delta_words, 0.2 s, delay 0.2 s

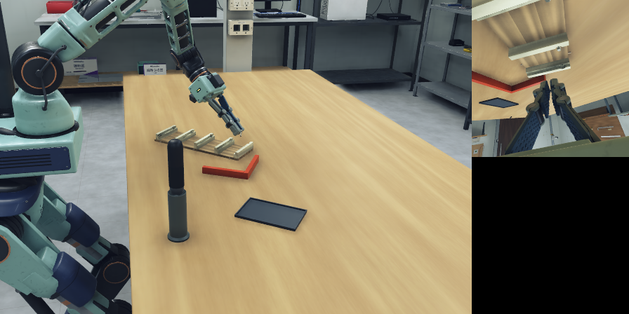R 9 489 1354, 59 71 -39, 51 5 86, 6. Base. Camera 1330, 1 40 92, 100 -2 0

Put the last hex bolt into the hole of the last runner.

R left 7 down 25 away 33 tipnear 3 ccw 2 tipright 6 close 6 B500500500
